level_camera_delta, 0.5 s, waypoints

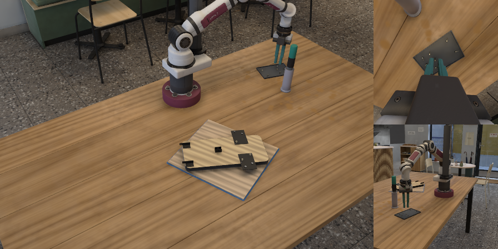R 429 985 1600, -4 100 -9, -92 0 38, 11. Camera 1045, 0 65 76, 100 0 0

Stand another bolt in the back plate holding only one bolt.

R508546515502505499500
